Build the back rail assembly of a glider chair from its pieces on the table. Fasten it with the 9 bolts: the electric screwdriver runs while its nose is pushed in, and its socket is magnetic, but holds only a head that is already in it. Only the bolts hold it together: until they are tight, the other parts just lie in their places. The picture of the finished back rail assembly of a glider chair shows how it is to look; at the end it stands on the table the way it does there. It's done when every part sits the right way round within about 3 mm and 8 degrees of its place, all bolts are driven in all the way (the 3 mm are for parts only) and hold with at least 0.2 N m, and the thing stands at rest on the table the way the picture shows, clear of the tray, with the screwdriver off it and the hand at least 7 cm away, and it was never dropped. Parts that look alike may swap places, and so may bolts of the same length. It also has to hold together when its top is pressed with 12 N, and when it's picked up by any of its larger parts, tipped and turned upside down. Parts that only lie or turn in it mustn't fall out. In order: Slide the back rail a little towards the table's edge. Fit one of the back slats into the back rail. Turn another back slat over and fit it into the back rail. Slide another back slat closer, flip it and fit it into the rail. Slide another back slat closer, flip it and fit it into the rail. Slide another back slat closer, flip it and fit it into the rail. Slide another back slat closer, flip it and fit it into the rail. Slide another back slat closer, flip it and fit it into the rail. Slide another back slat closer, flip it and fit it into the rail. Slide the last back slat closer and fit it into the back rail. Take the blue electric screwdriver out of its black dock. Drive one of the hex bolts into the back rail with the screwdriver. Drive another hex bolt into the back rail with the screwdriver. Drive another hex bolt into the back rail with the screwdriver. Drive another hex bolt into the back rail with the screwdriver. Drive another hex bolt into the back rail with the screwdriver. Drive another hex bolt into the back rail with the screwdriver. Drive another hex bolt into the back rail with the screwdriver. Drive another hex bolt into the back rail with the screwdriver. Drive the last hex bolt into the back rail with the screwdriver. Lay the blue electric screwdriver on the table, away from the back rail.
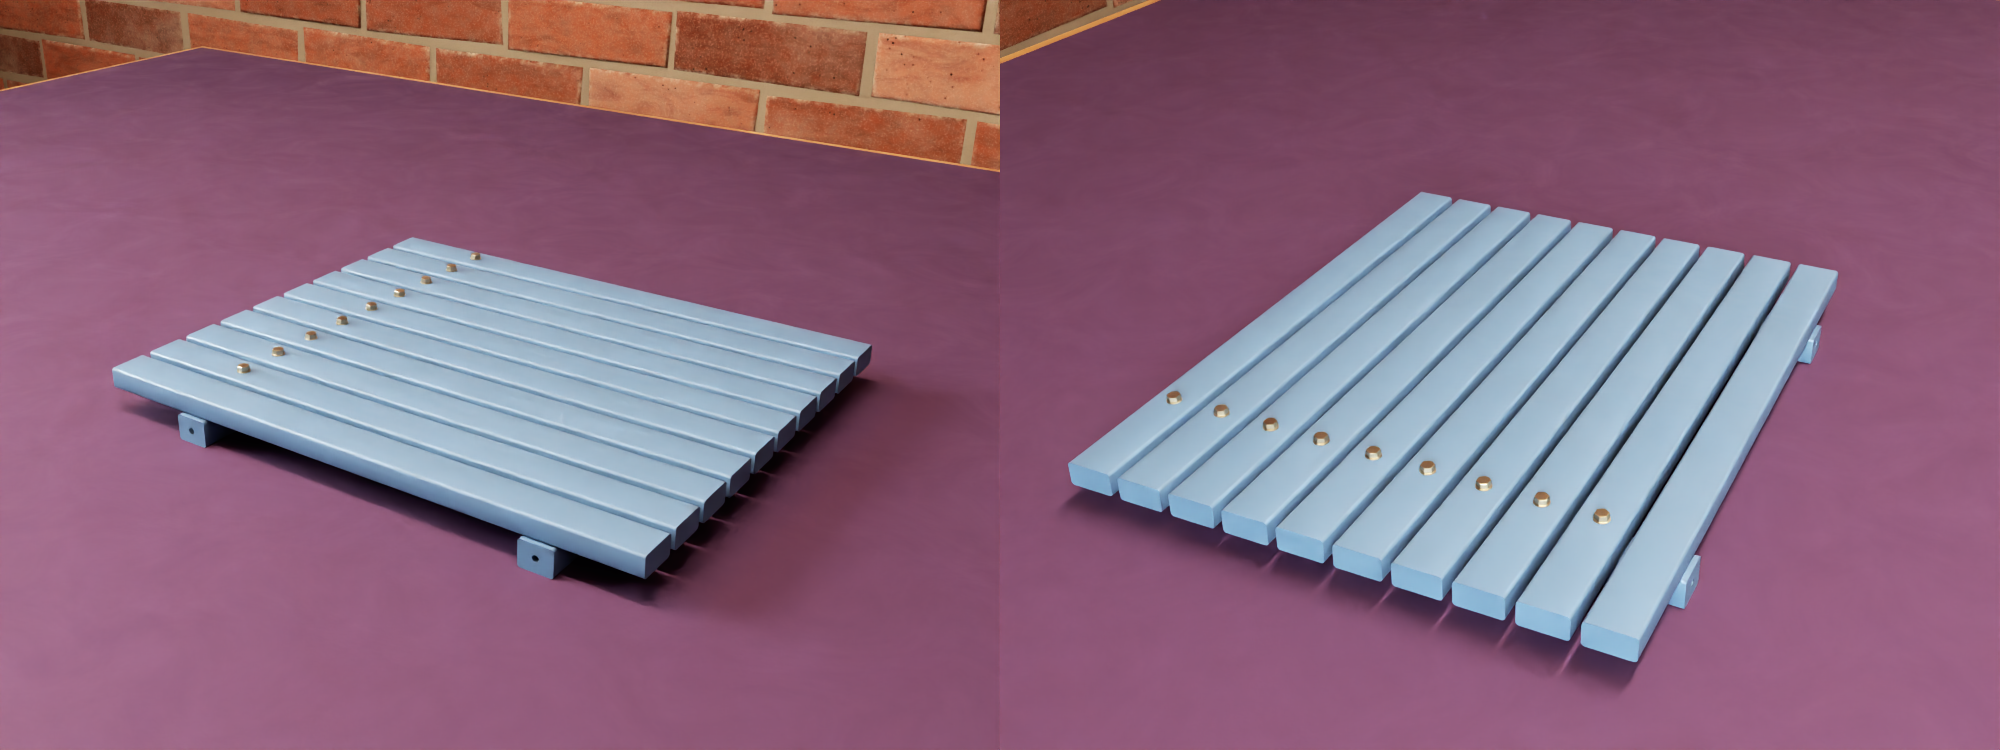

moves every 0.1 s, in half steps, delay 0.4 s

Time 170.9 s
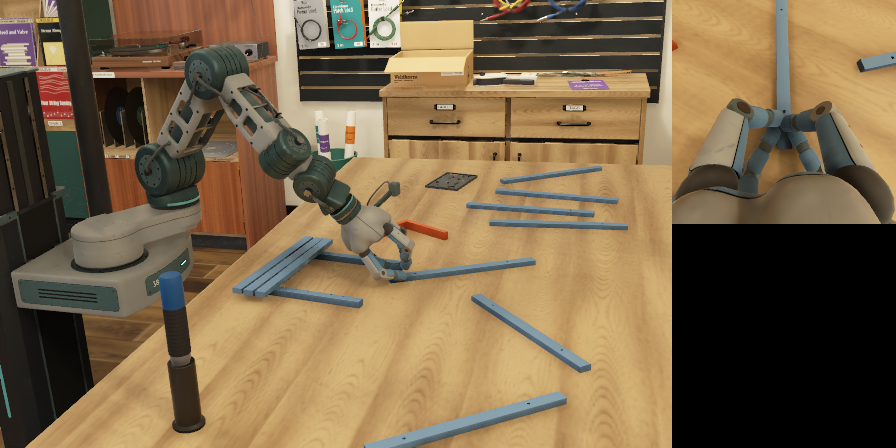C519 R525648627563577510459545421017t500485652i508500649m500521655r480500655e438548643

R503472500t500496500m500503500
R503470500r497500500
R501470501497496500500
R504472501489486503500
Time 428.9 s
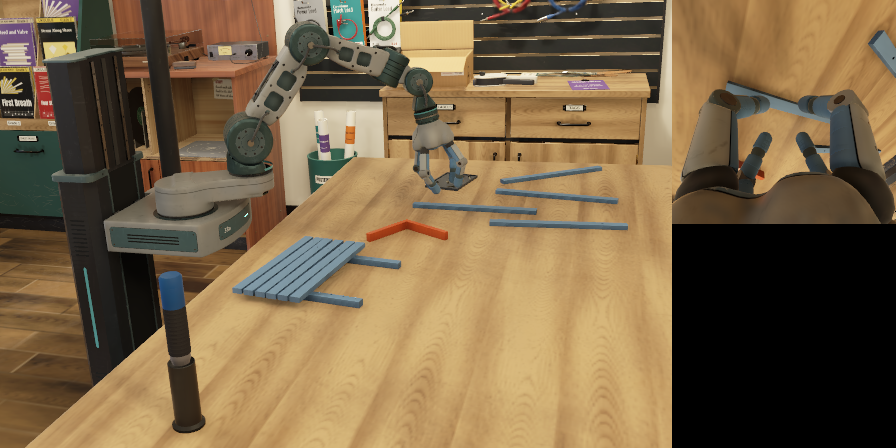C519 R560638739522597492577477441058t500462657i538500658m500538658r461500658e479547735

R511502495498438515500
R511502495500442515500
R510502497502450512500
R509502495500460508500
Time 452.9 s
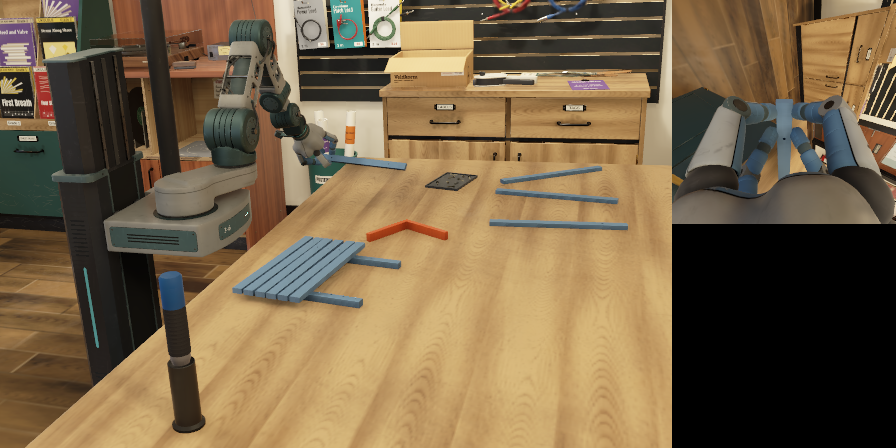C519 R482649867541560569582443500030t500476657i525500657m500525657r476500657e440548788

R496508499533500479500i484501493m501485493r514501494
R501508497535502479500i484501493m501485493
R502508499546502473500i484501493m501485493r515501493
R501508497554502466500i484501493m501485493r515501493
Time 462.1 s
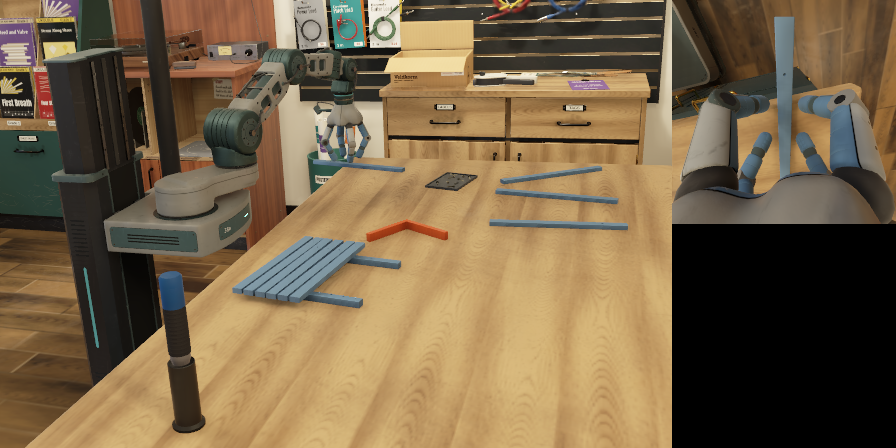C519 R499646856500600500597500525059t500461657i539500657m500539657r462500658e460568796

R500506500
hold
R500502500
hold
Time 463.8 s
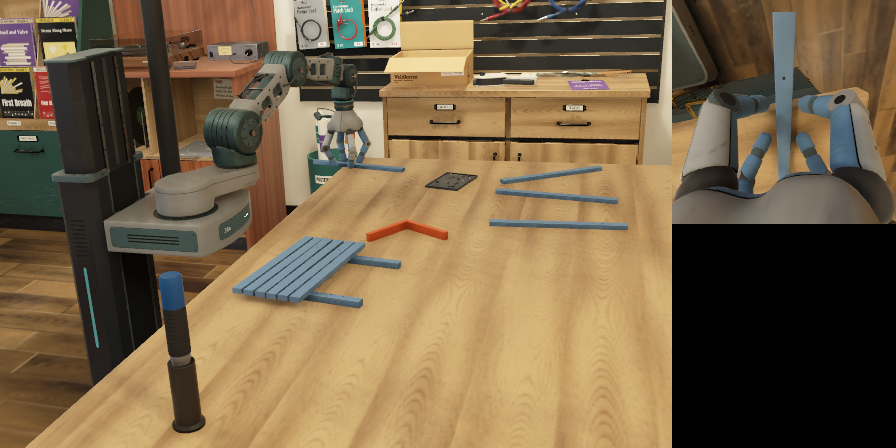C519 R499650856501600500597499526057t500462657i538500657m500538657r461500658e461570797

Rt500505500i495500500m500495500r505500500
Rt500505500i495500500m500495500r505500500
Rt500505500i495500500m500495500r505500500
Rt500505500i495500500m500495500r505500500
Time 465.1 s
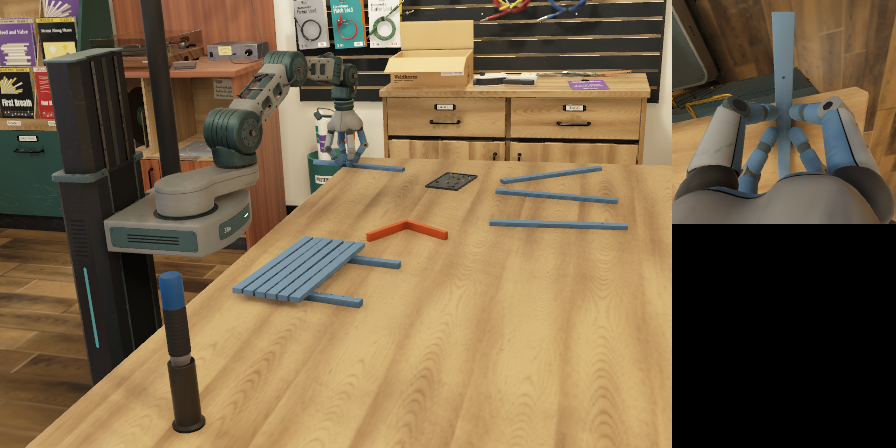C519 R499650856501600500597499526023t500479655i521500656m500521656r478500656e461569797

Rt500504498i493500496m500493496r508500496
Rt500505498i491500496m500492496r509500496
Rt500506498m500490496r510500496
Rt500506497i489500495m500489495r511500495
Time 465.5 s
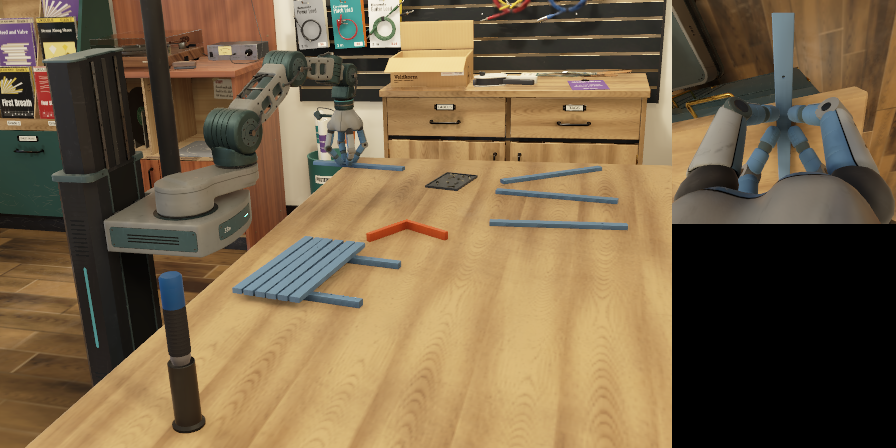C519 R499650856501600500597499526023t500479656i520500656m500521655r479500655e461569797

Rt500507497i488500494m500488495r513500494
R500500500i487500494m500487494
R500496500t500508497
R500488500
R500476500
R499464498t500508496i487500493
R499456496
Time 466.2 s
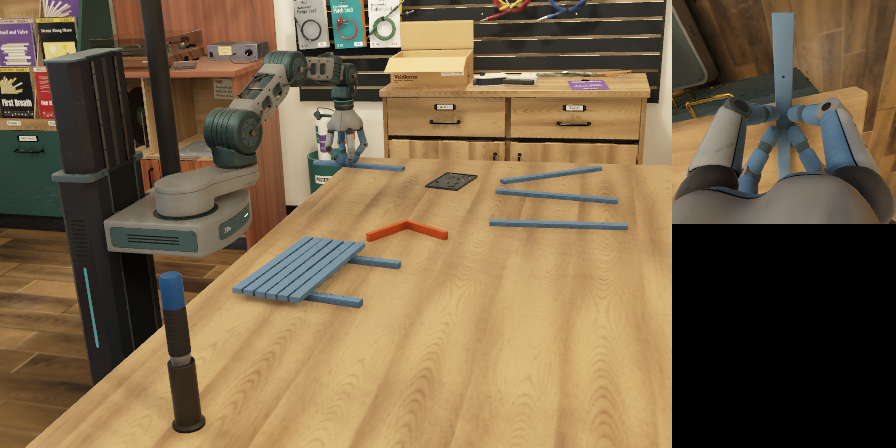C519 R499650856501600500597499526022t500479656i520500656m500520655r479500656e461569797

R501454489500502500500
R501462470500506500500
R502476447498510501500
R501488424498516501500
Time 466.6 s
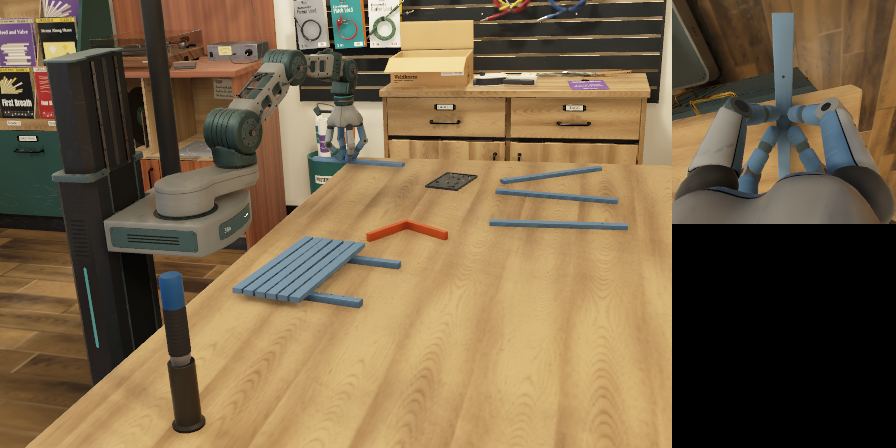C519 R499645856500600500597500526022t500479656i520500656m500520655r479500656e460568796

R500496412501518502500
R501498401501518502500
R499500396500520500500
R500500393498520501500
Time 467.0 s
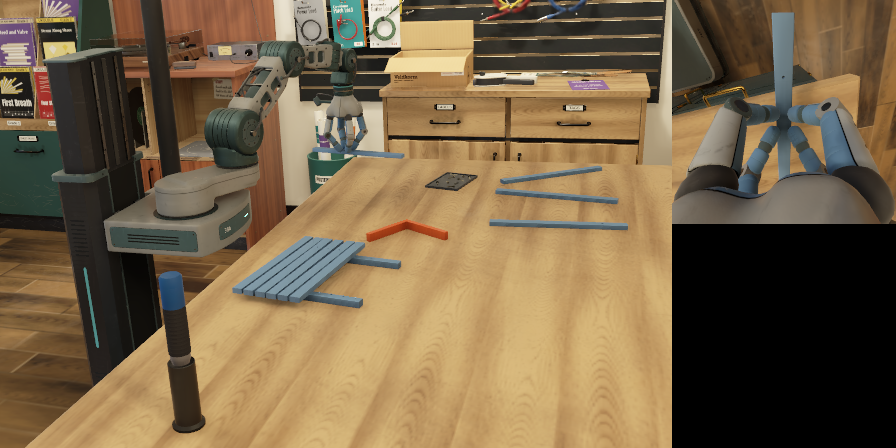C519 R500638850501600500597499522022t500479656i520500656m500520655r479500656e459561791

R500500393498520501500
R501500395498522501500
R501500395498522501500
R503500394499520503500
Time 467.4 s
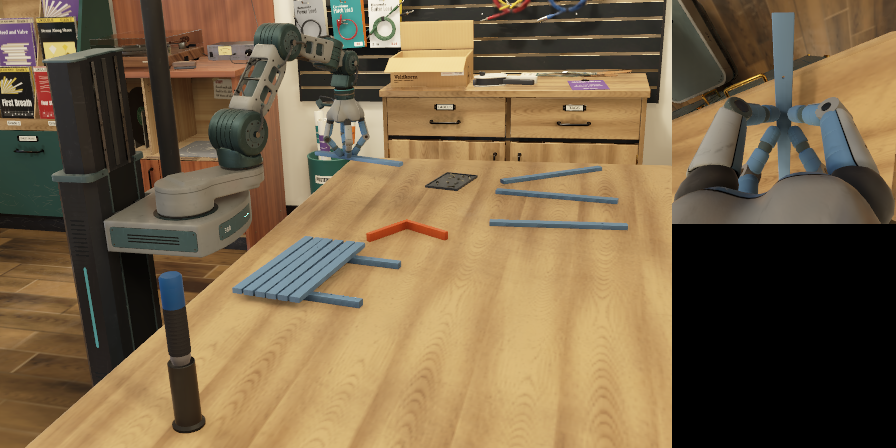C519 R500638830501600501600499509022t500479656i520500656m500520655r479500656e458548776

R502500393499520503500
R500498393498520501500
R500498393498520501500
R501500395500520500500
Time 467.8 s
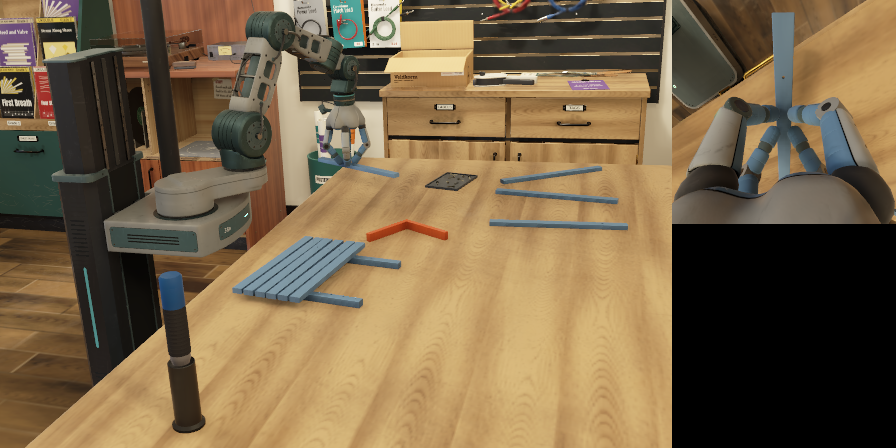C519 R500638808501600500600499493022t500479656i520500656m500520655r479500656e455540761

R503500394500520500500
R501498395498520501500
R501496395498520501500
R501496395498522501500
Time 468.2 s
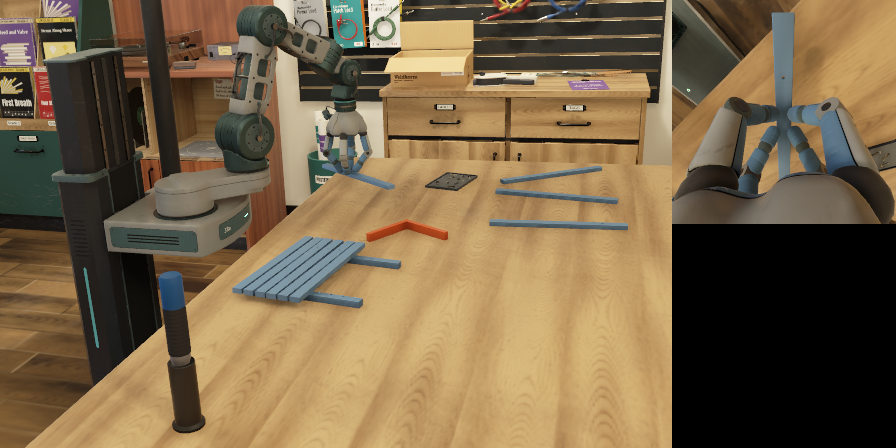C519 R500638786500600500598500479022t500479656i520500656m500520655r479500656e452536746

R501498395498522501500
R501500397498520501500
R501500395498520501500
R500500393500520500500
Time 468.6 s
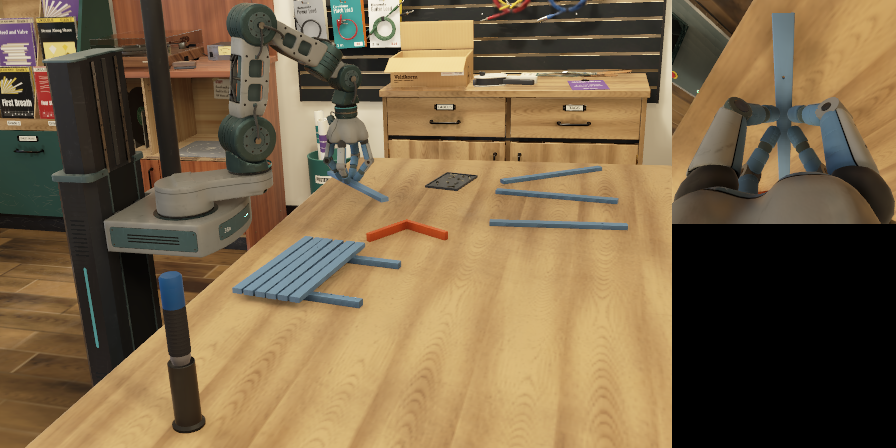C519 R500638763501600500594500465022t500479656i520500655m500520655r480500656e446534733

R500500393500520500500
R500502393498520501500
R501502395498522501500
R501500395498522501500
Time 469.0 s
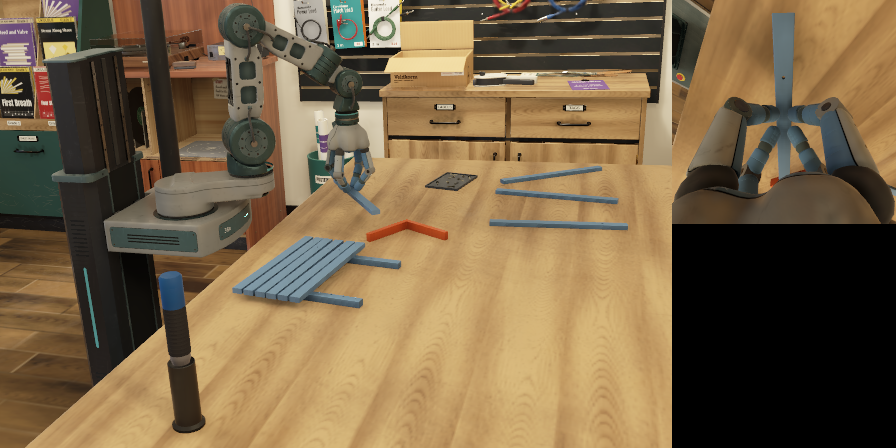C519 R500638741500600500587500451022t500479656i520500655m500520655r480500656e442534724

R499500396500520500500
R499500398500520500500
R501498397498520501500
R503498396498520501500
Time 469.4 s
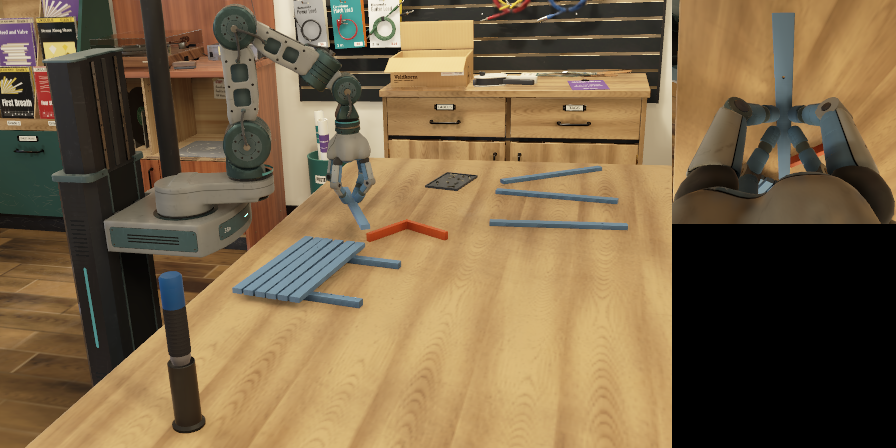C519 R500638719500600500579500438022t500479656i520500655m500520655r480500656e440534716

R503498394498520501500
R502498393500522500500
R501498395500522500500
R501500395497520499500
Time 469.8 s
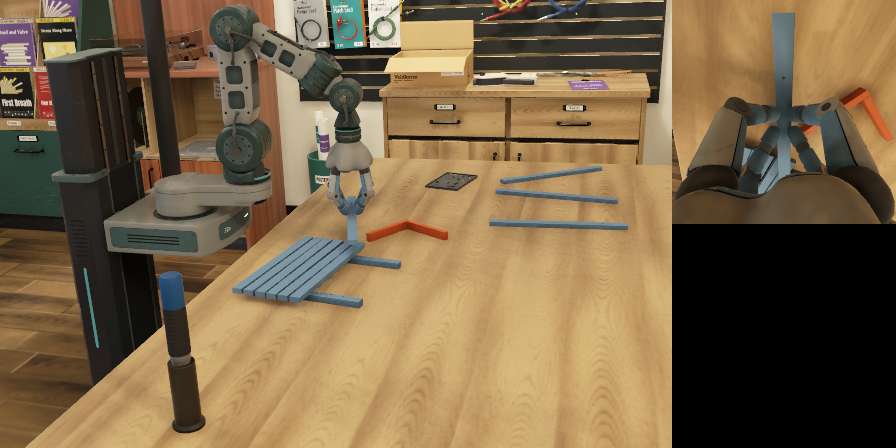C519 R501638697500600500568500427022t500479656i520500655m500520655r480500656e441534709

R501500395497520499500
R499500396498520501500
R499500402500520500500
R500500414499516498500
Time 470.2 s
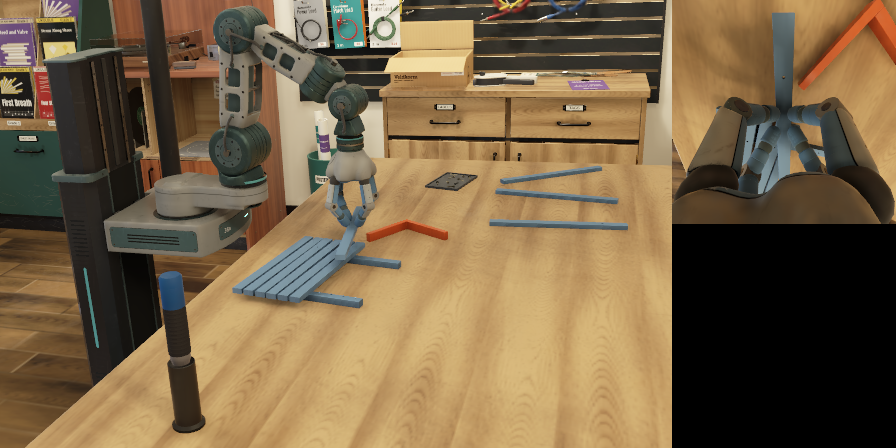C519 R501638674500600501556501417022t500479656i520500655m500520655r480500656e445534699

R500498427497514499500
R500498441498512501500
R501502456498510501500
R501508470
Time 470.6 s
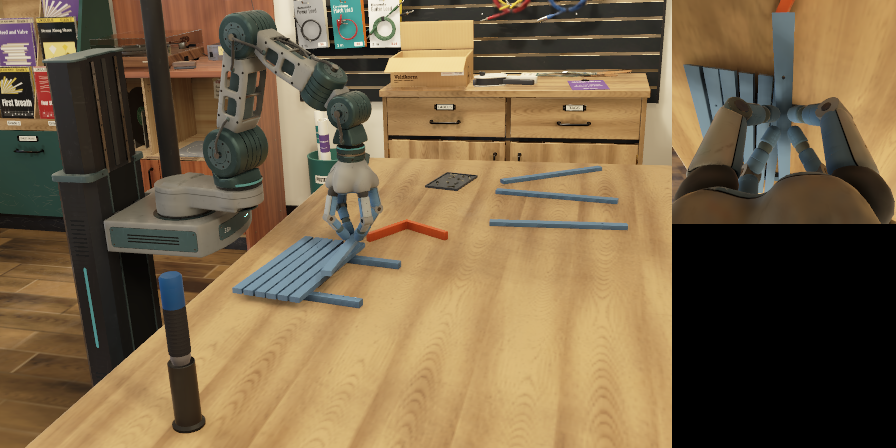C519 R501638653499600501544501410022t500479656i520500655m500520655r480500655e450536688

R500512481499504498500
R501512489
R501512496
R500508500
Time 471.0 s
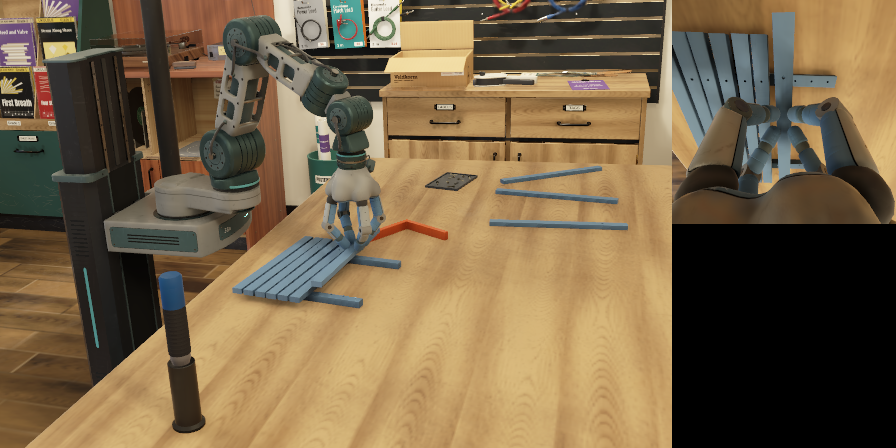C519 R501638640499600500536501407022t500479656i520500655m500520655r480500655e453538680

R500504500
hold
hold
hold
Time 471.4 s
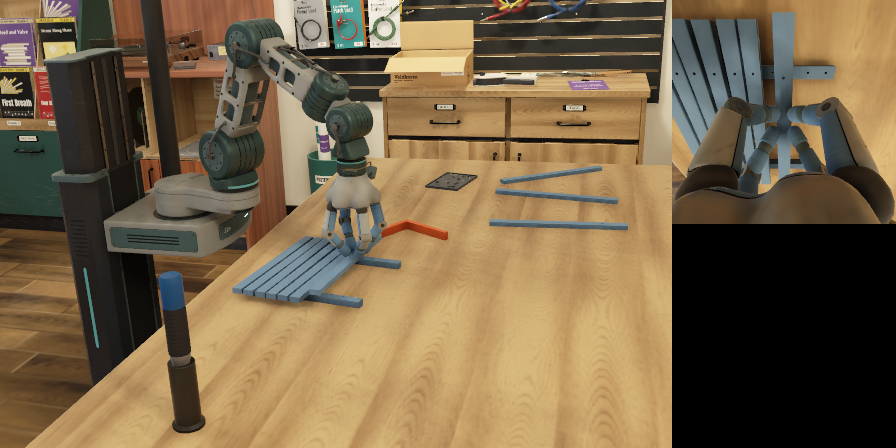C519 R501641637500600500534500406022t500479656i520500655m500520655r480500655e454539678

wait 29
R497500503501500504500
R493502504504500505500
R492502502506500506500
R492502500506502506500
R492502502504502507500
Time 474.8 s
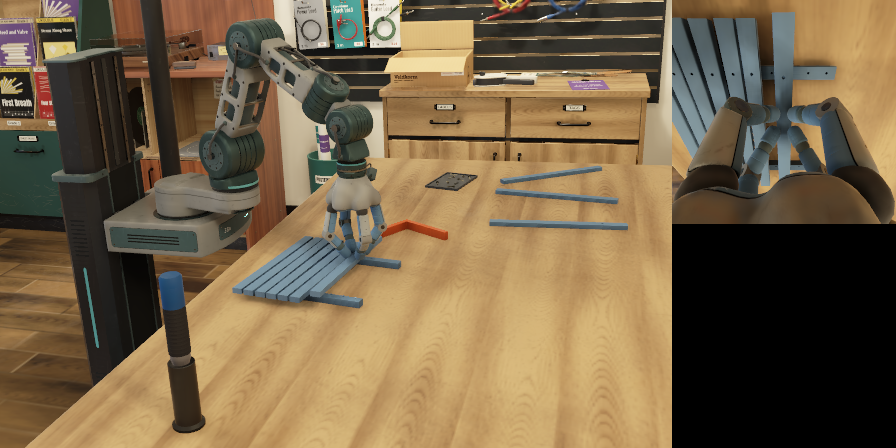C519 R501641637500600500534500406022t500479656i520500655m500520655r480500655e454539678

R493502504504502505500
R494502502504500505500
R494502500503500503500
R496504501503500503500
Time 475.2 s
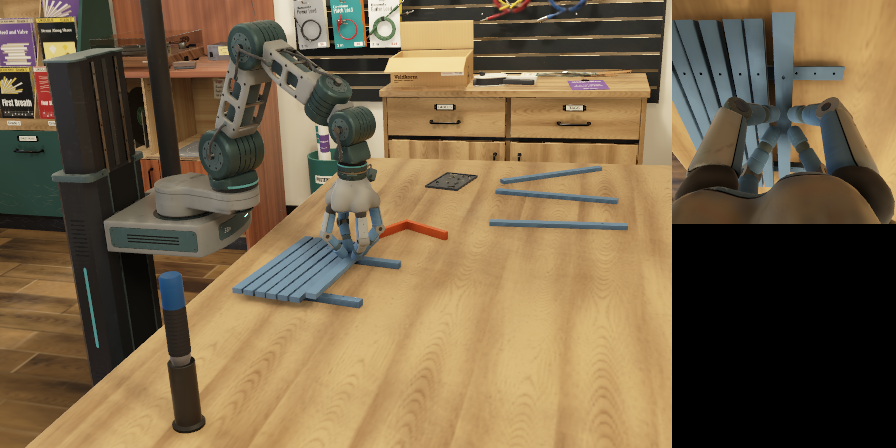C519 R499642638495600504533506406022t500479656i520500655m500520655r480500655e455540676

R496506501
R500506500
R500504500
R500502500
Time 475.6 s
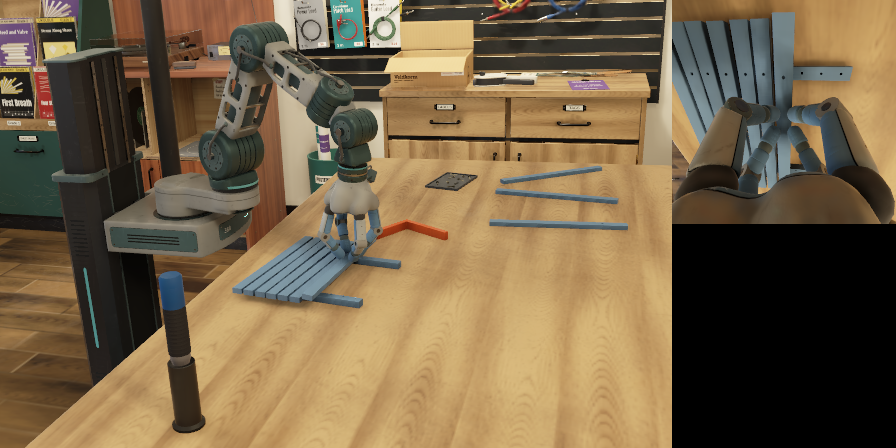C519 R498642638492599507533509406022t500479656i520500655m500520655r480500655e456541675

hold
hold
hold
hold
